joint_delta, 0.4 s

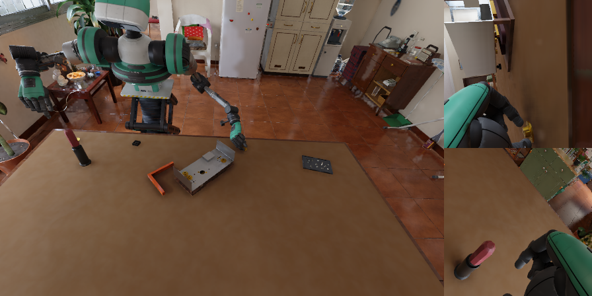R joints 37 73 -11 129 76 -79 21, 446 -259 1019, 0 0 -100, 93 37 0, 23, tips 15 21 124, 15 74 125, 7 44 74, -10 40 66, -21 39 59. L joints -31 15 46 113 62 -33 -93, 329 584 776, 40 68 -61, -88 48 -4, 8, tips 15 -30 124, 15 -63 125, 6 -43 70, -10 -42 62, -22 -40 56. Torso joints 230. Base. Camera 1151 407 1515, -74 5 -68, 0 100 7

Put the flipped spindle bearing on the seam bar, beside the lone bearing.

R499500501500500501500499t500500500i499499500m500500500r500500500l500500501 L500500500500500500500492t501491498i501509498m500500501r500501501l501500501 B500500500
